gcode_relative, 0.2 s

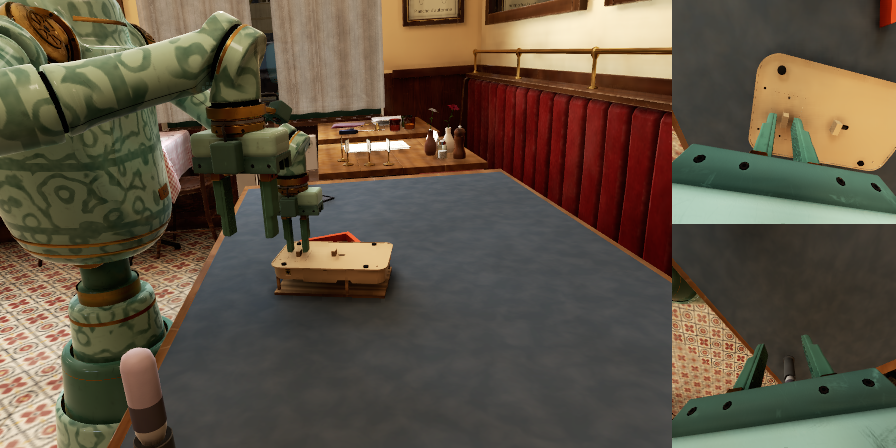R 378 -409 260, 0 0 -100, 94 -34 0, 49. L 412 -14 83, 1 0 -100, 97 -24 0, 22. Base. Camera 475 -1046 465, 2 95 -31, 100 -4 -6

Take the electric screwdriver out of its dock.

T2 G91 G1 X0.1 Y0.7 Z12.2
